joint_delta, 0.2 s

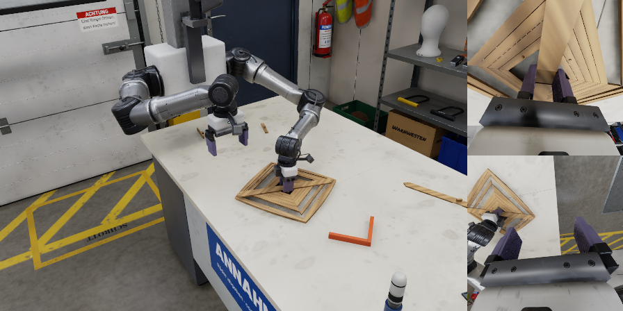R joints 94 23 -74 71 -92 108 -132, 625 -145 342, 0 0 -100, 0 -100 0, 94. L joints 63 32 -80 92 68 -85 132, 530 141 26, -1 -2 -100, 95 -30 0, 31. Torso joints 281. Base. Camera 1527 -595 896, -77 40 -51, 49 87 -6

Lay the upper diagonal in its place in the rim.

R500500500499500500500500 L500502500500499501497469
